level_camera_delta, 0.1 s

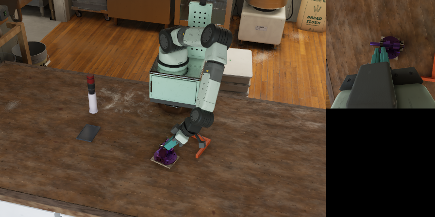R 55 1111 1245, -55 82 16, 28 0 96, 6. Camera 1228, 2 59 81, 100 -3 0

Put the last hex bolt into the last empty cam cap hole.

R499502503500500500494
